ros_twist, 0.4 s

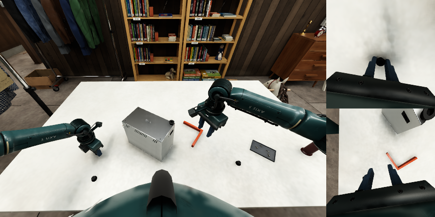R 445 -185 199, 0 1 -100, 86 50 0, 40. L 441 344 18, 0 1 -100, -50 -87 -1, 25. Base. Camera 112 -1 642, 73 -1 -69, -1 -100 0

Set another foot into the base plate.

right_twist: {linear: {x: -0.060, y: -0.189, z: -0.111}, angular: {x: 0.00, y: -0.01, z: 0.02}}
right_gripper: {position: 0.040}
left_twist: {linear: {x: 0.000, y: 0.000, z: 0.000}, angular: {x: -0.01, y: 0.00, z: 0.00}}
left_gripper: {position: 0.000}
cmd_vel: {linear: {x: 0.000, y: 0.000}, angular: {z: 0.000}}
